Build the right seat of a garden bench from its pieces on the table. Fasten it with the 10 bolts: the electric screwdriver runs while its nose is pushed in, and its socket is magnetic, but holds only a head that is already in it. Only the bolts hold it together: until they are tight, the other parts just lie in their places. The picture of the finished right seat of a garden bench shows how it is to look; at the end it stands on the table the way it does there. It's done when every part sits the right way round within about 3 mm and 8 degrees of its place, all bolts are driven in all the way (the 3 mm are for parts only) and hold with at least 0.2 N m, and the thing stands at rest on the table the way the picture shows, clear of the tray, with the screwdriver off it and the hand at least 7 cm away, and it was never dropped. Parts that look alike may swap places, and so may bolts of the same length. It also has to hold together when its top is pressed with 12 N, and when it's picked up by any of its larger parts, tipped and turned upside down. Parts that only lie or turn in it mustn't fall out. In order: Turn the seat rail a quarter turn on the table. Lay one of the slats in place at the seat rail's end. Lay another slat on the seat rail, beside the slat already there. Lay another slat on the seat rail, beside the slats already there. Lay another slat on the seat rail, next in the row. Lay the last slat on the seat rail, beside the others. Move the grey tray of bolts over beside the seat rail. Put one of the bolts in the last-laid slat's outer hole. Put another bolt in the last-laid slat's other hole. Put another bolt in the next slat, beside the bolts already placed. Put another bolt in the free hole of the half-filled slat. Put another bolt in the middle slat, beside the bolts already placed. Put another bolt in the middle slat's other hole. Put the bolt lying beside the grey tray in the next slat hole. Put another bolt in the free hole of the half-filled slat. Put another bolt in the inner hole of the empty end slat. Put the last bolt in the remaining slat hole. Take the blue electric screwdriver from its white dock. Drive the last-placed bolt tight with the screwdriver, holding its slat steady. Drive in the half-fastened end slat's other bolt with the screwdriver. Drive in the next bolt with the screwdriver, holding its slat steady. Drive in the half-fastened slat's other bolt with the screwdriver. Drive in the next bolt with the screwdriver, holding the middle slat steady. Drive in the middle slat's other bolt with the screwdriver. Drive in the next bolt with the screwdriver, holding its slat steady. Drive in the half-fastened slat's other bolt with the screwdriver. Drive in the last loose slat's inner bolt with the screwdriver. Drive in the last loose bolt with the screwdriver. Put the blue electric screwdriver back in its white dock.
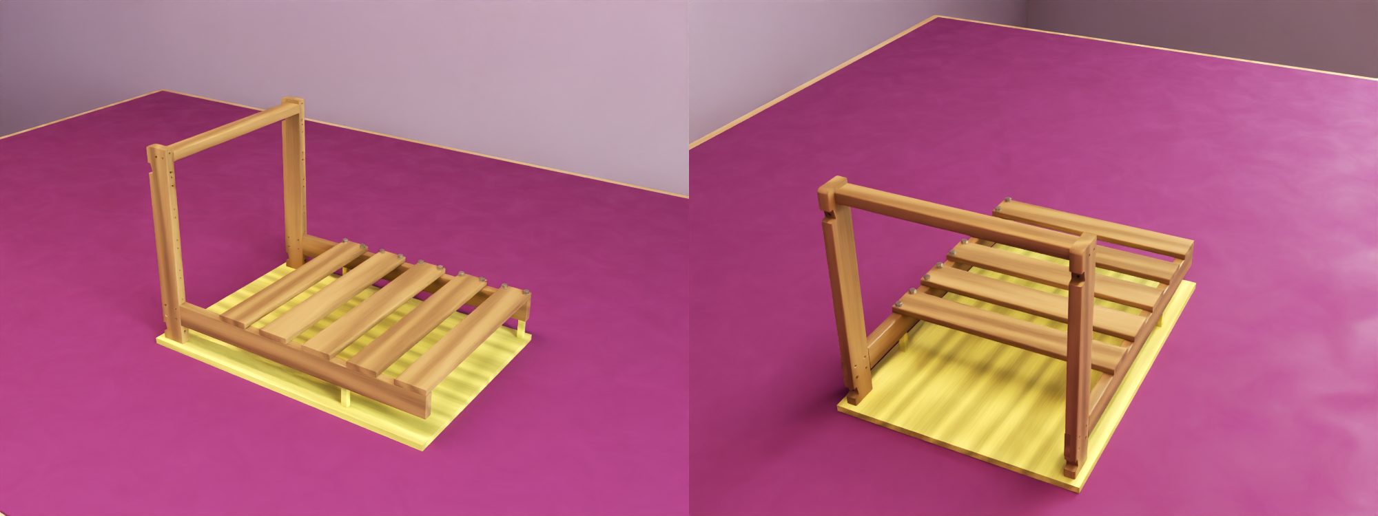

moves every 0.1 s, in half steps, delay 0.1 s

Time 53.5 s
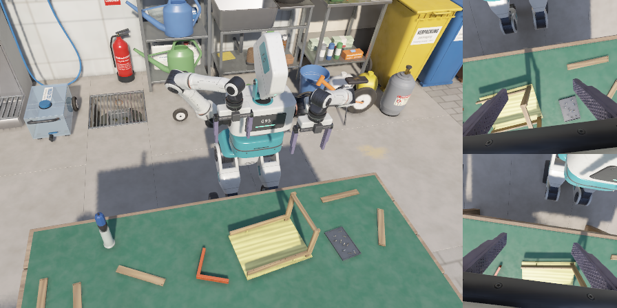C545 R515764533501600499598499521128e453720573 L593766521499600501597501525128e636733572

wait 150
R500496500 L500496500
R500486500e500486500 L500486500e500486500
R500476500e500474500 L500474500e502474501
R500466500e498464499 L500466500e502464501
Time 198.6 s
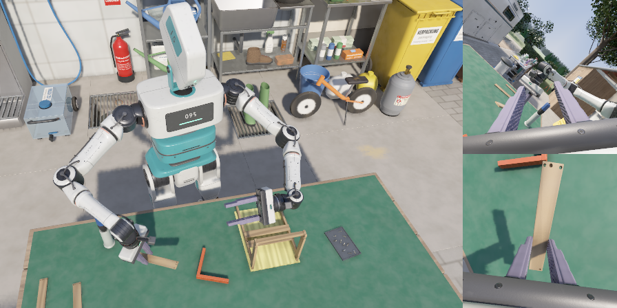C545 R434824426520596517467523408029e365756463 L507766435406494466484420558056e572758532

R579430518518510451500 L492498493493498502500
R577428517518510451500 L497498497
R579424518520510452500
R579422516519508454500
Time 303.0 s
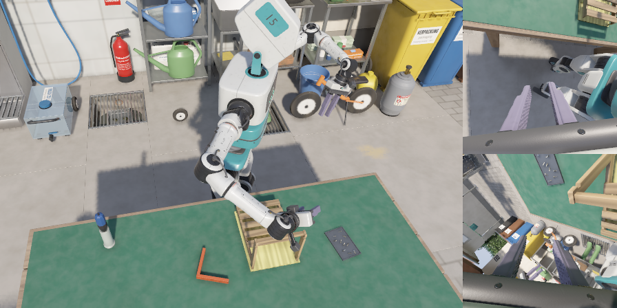C545 R584778453560548563422552535052e488724455 L630783598471592475414464465035e617715682

R492500497500502500500e493502502 L502500494 B507499419
R491500497 L500500494500502500500 B507499418
R492500499 L498498495 B507500418
R496502501 L499500497 B507500417
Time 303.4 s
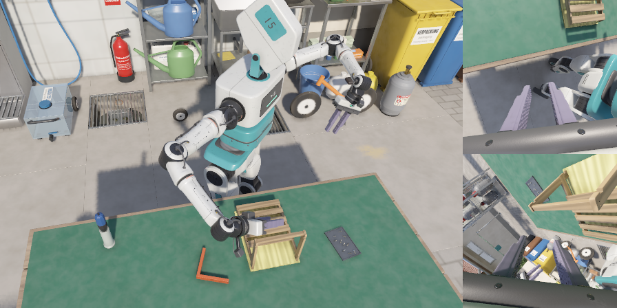C545 R549778440575548545434552554052e457723467 L632783568466592483408463489035e640715652

B507499417
R498500499 B507499417
B507499418
R502500501 L501500503 B507500420
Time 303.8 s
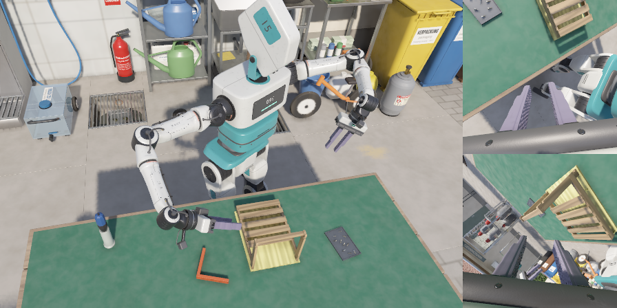C545 R512778436584548525450552569052e431723486 L625783538462592492408463513035e656715617

R506500500 L502500505 B507500422
R509500499 L502500505 B507500423
R507500498502498501500 L503500503500498500500 B506499425
R507500498 L503500503 B506499428
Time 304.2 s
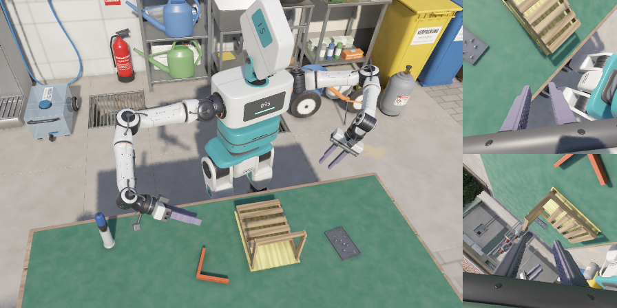C545 R479778442588548503469552580052e412723510 L613784514462592502414463536035e662715583

R510500495500498500500 L504500506498498499500 B506500431
R513500494 L508500507498496499500 B506500435
R515498493500496500500 L510500508500496500500 B505500439
R516498491 L510500508500496500500 B505500443
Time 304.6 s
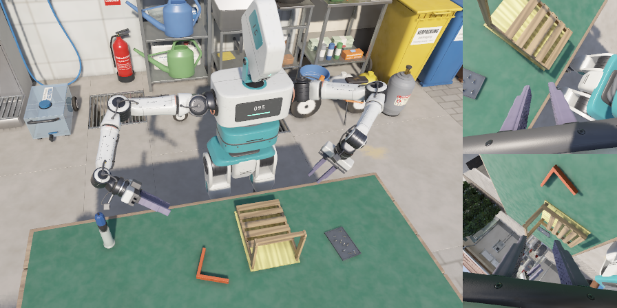C545 R453778452586548486485551585052e400725533 L599784496463592509422464552035e661716554

R514502490500496500500 L510500508 B505500447
R514500490 L510500508500496500500 B504499451
R515500488500496500500 L512500509 B504499456
R516500487500496500500 L512498509500496500500 B503500461
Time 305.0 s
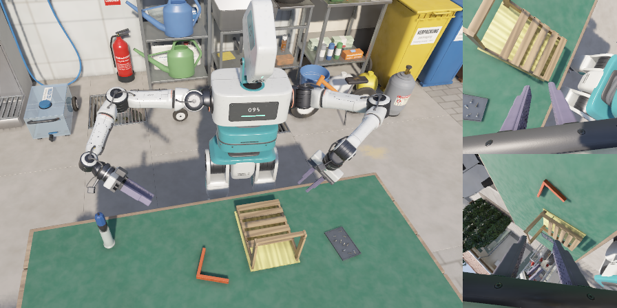C545 R436778462583548474497551586052e394729551 L586784485464592514431464562035e657716533

R518500485500496500500 L514500507500496500500 B503500466
R520498486500494500500 L518502509500496500500 B502500472
R519500483500494500500 L516500508500496500500 B502500478
R519502482500496500500 L516500508500494500500 B502500483
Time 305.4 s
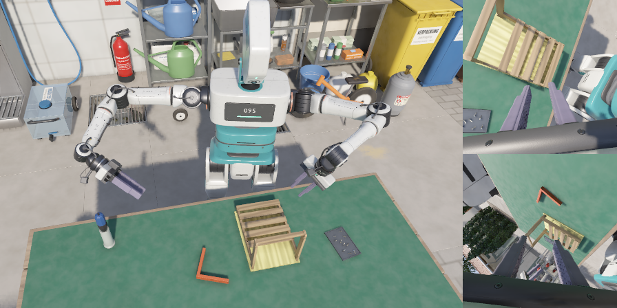C545 R427778469582548468504551586052e392734561 L579783480466592517436464567035e654717521

R519498482500496500500 L516500508500494500500 B501500488
R519500483499494502500 L516500508500496500500 B500500494
R519500483e503530480 L518500509500496500500
R516500485500496500500 L516500508500496500500e510500519
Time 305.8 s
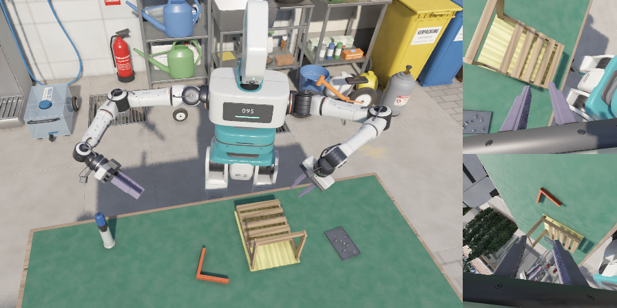C545 R427778468581548468503551586052e392739561 L579783479466592517436464567035e654718520

R512502491 L509500505
R505504493 L504504501500498500500
hold
hold
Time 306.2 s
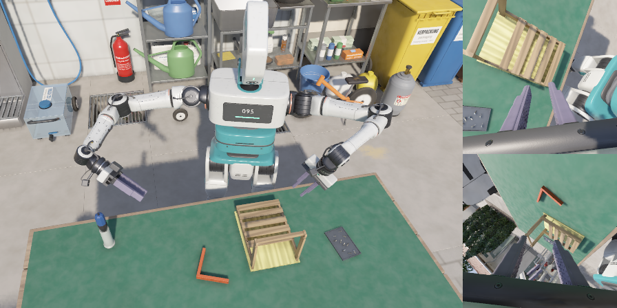C545 R430778466582548470501551586052e393744558 L581784480465592516434464566035e656719523

hold
hold
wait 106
L504502499498504499500
L512504496494512500540
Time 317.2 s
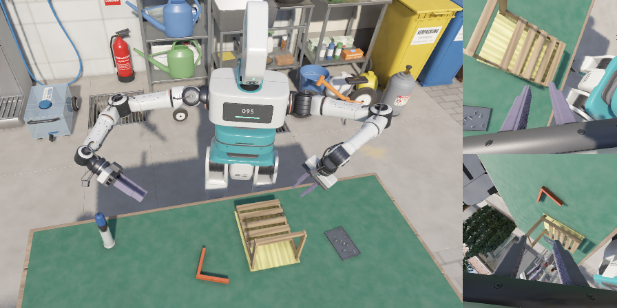C545 R430779466582548469502551586052e393744558 L582784480465592516434464566035e656719523

L526508492488522498540
L538514488482534498540
L550524484476546496540
L563532480472556494540
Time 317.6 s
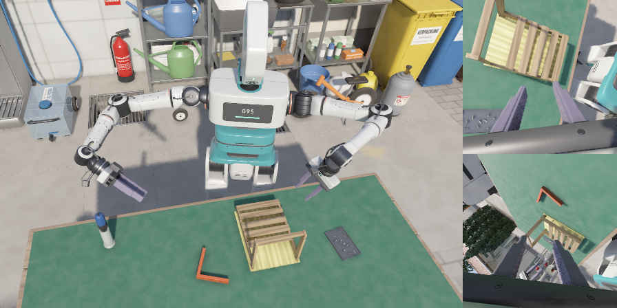C545 R430779466582548469502551586052e393744558 L587786478469594513446471579062e657720525

L570538478473560492539
L572540477474562490500
L570546477474562489500
L566552475477562487500e510512521
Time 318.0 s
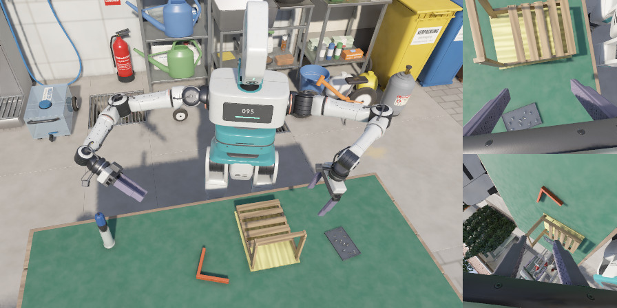C545 R430778466582548469502551586052e393744558 L602794474478597505486492599120e661725530

L568558476478564484500
L571562475479564482500
L570570477481564482500
L570574478483564481500
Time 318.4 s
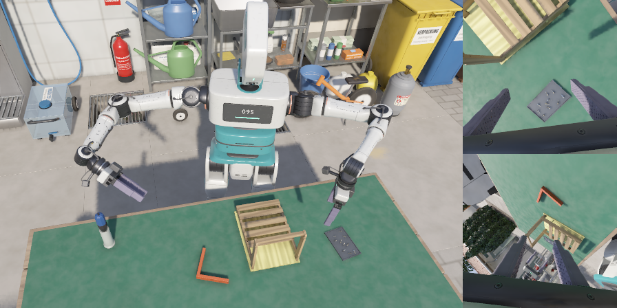C545 R430779466582548469502551586052e393744558 L617807468489599496535508593120e663729535

L570578478486562480500
L567582480487562478500
L558580481489558479500e498508493
L548570479490548481500
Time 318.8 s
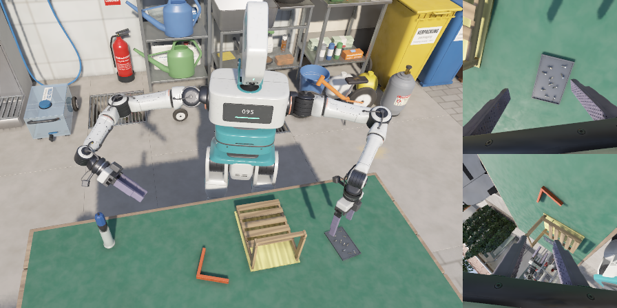C545 R430778466582548469502551586052e393744558 L633825463500599487576508565120e664733536

L536552483493536485500
L524534492497522490500
L513516494498510495500e500510500
L505504498499504497500
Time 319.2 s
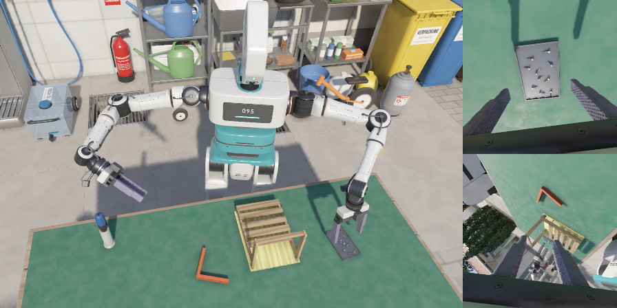C545 R430779466582548470502551586052e393743558 L641837460506598482592502540120e663734534

hold
L500498500
hold
hold
hold
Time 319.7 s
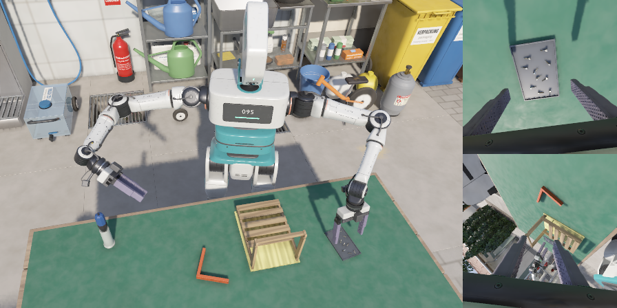C545 R430778466582548469502551586052e393744558 L642837459507598481592501538120e663735534

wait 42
L500504500
L502516501
L502528501
L498542499
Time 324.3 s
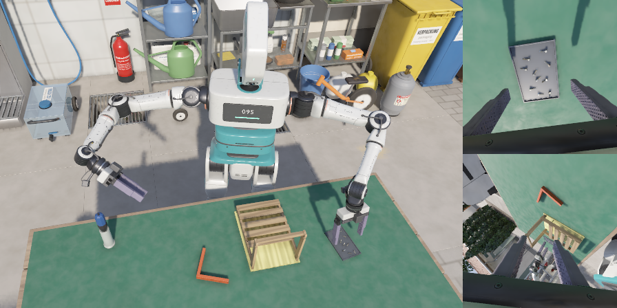C545 R430779466582548469502551586052e393744558 L642840459507598481592501538120e663735534

L498550499
L498544499
L498530499
L498518499
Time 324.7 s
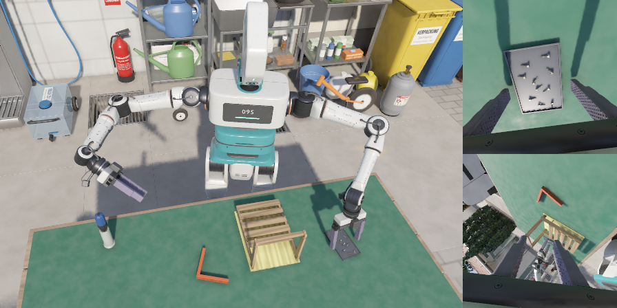C545 R430779466582548469502551586052e393744558 L642850459507598482592501538120e661738529

L500510500
hold
hold
L500500500500500500460
L500500500500500500460
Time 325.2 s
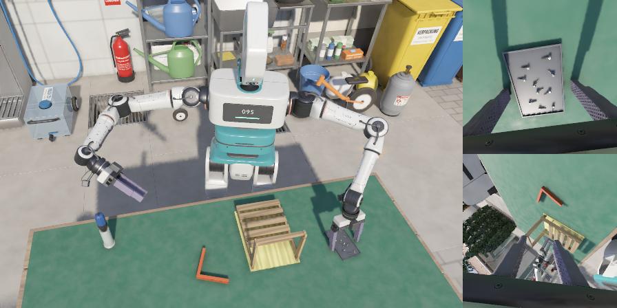C545 R430779466582548469502551586052e393744558 L642851459507598481592501538120e660739528

L500500500500500500460
L500500500500500500460
L502500501500500500473
hold
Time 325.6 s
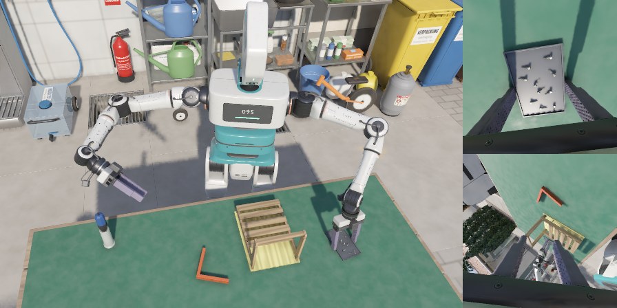C545 R430779466582548469502551586052e393744558 L641851459507598481592501538096e660739528

hold
hold
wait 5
L502496501
L500490500
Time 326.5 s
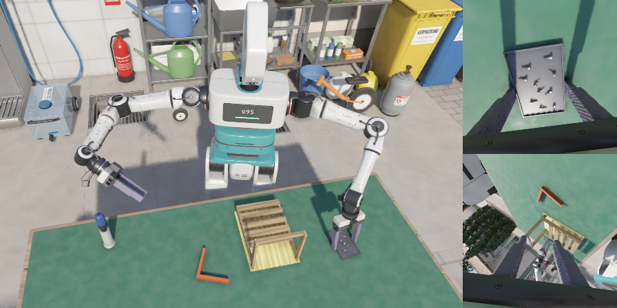C545 R430779466582548469502551586052e393744558 L641851459507598481592501538096e660739528

L500480500
L496468499
L490454498
L484452503
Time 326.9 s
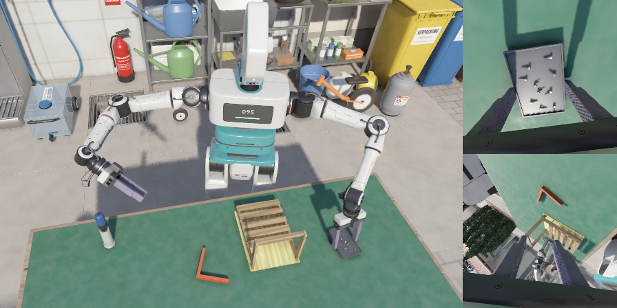C545 R430778466582548470502551586052e393744558 L641848459507598481592501538096e661738529

L475452504
L463454508500502500500
L447454511
L438458513500504500500
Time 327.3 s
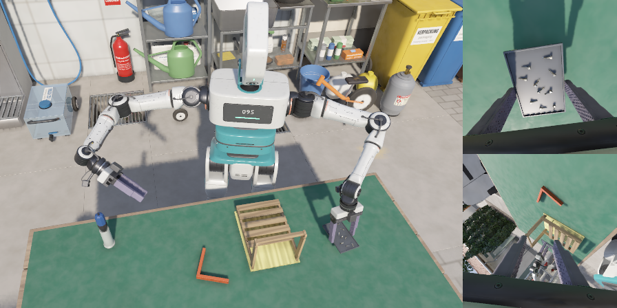C545 R430778466582548470502551586052e393744558 L635838461507598481593501537096e662736532

L427460514
L421462514500504500500e488486474
L419464513500506500500
L418466515499506502500
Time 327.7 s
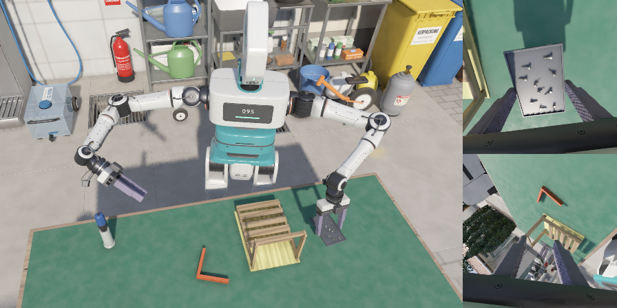C545 R430778466582549470502551586052e393744558 L618830464507598481594500535096e661734529

L416468514
L412468513500504500500
L412472515500506500500e465486445
L415478518500506500500
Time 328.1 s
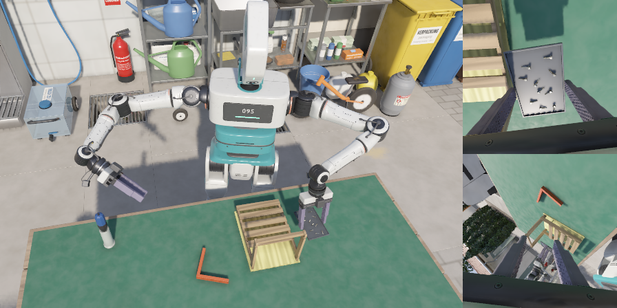C545 R430779466582549470502551586052e393743558 L599824467506598481595500532096e656732520

L418480515
L421482514501504503500
L418484515501506503500e449492447
L415488516500506500500
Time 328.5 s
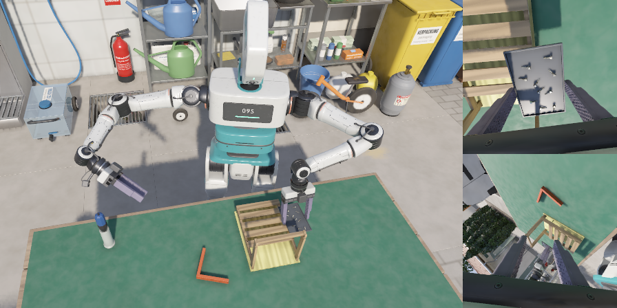C545 R430779466582549470502551586052e393743558 L581821470505598481596500529096e646731507

L415494516500506500500
L418500515
L419502513499504502500e429504455
L419504513499506502500
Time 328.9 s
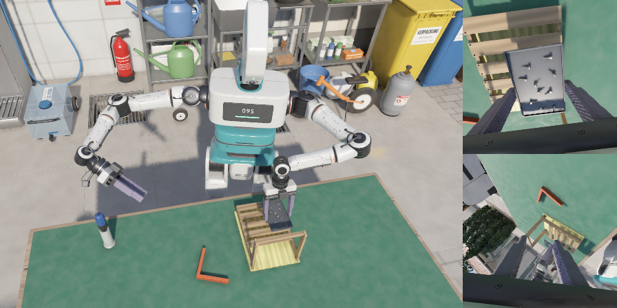C545 R430779466582549470502551586052e393743558 L562821473505598481597500526096e632731495

L418506515
L419510517499504502500
L418514519500506500500
L419514517500506500500
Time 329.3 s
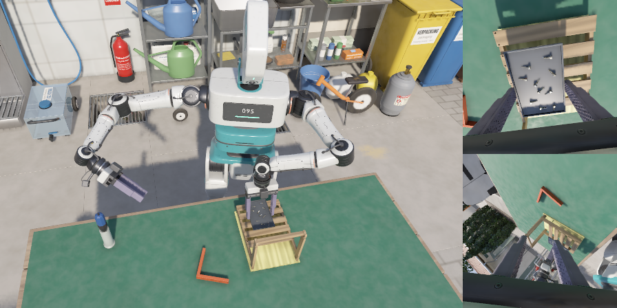C545 R430779466582549470502551586052e393743558 L544825476504598481598500522096e615734487

L419516517499504502500
L421518518499504502500
L418522519500506500500
L415526516
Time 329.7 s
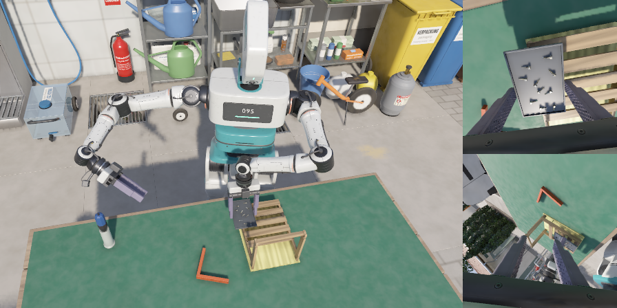C545 R430779466582549470502551586052e393743558 L526830480504598480598500519096e596739483

L415532516499504502500
L420534516499506502500
L427530514
L436524511499504502500
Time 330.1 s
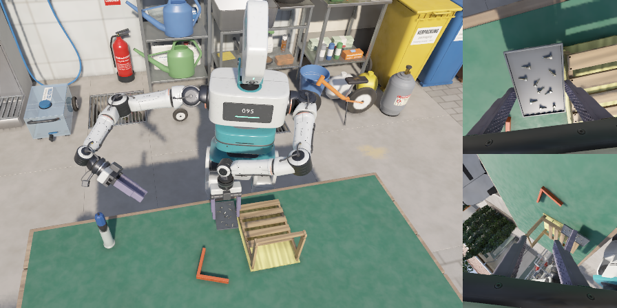C545 R430779466582549470502551586052e393743558 L507838483503598480599500515096e577746485

L448518509
L461514507
L475508506500502500500
L485502505
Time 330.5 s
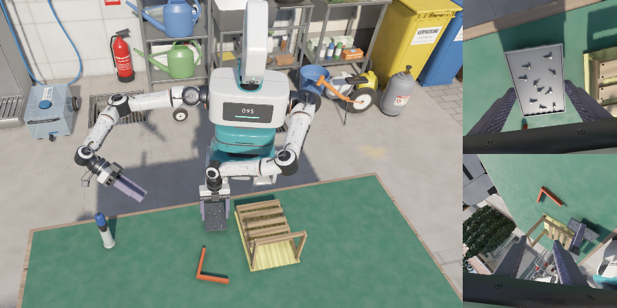C545 R430779466582549470502551586052e393743558 L497843485503598480599500514096e566751489

L493496502
hold
L500494500
hold
hold
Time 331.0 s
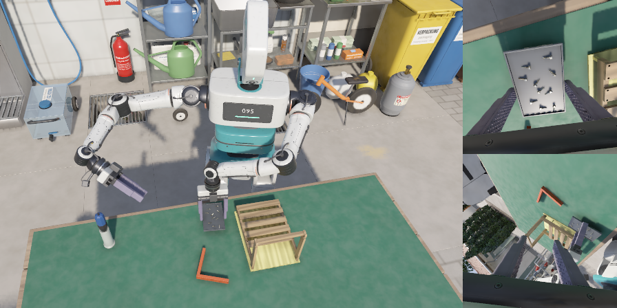C545 R430779466582548470502551586052e393743558 L495844485502598480599500513096e564752490

hold
L500496500
L500498500
L502500501
L502500501
L502502501
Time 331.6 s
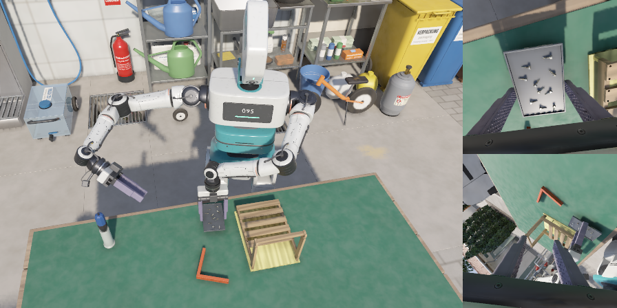C545 R430779466582548470502551586052e393743558 L496845485503598480599500513096e564752490

L502504501
L501506503
L499504502
L497502501
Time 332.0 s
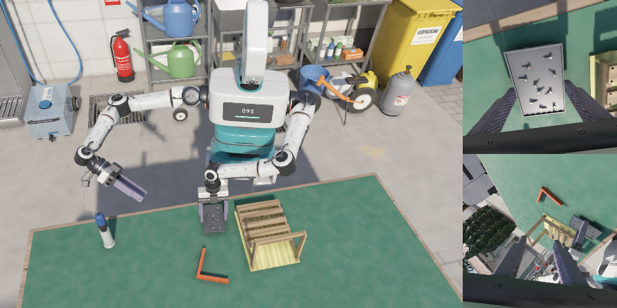C545 R430779466582548470502551586052e393743558 L496847485503598480599500513096e564753490

L498502499
L500504500
L500504500
L499502502
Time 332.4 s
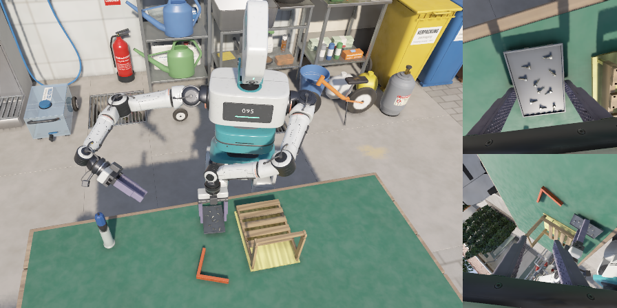C545 R430779466582548470502551586052e393743558 L496849485503598480599500514096e563755491

L499502502
L502502501
L502502501
L502502501
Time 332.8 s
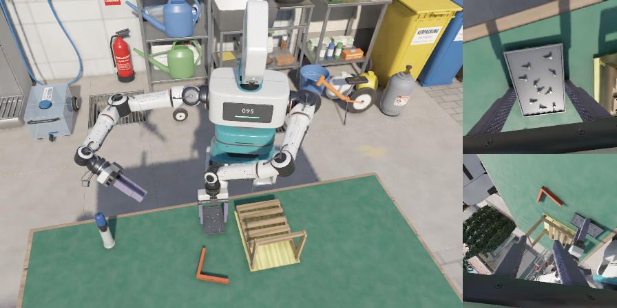C545 R430779466582548469502551586052e393743558 L496851485503598480599500513096e563756491

L500500500
L500498500
L500498500500500500500
hold
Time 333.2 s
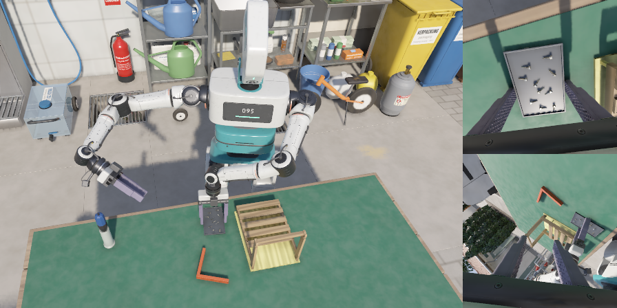C545 R430779466582548469502551586052e393743558 L496851485502598480599501513096e563756491

hold
hold
hold
hold
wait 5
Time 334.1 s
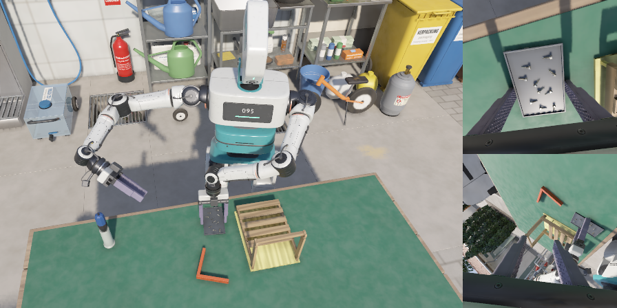C545 R430779466582548469502551586052e393743558 L496851485502598480599501513096e563756491

hold
hold
hold
hold
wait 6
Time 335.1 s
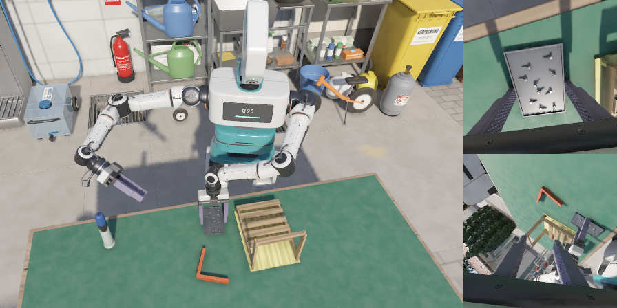C545 R430779466582548469502551586052e393743558 L496851485502598480599501513096e564756491

hold
hold
hold
hold
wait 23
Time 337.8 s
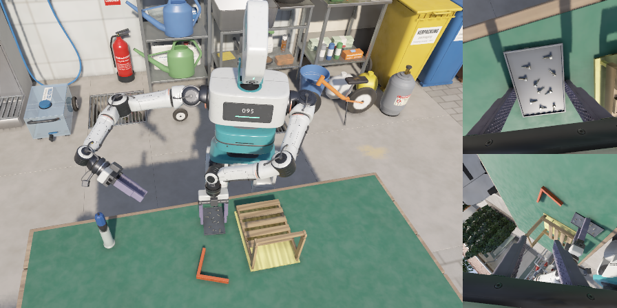C545 R430779466582548469502551586052e393743558 L496851485502598480599501513096e564756491

hold
hold
hold
hold
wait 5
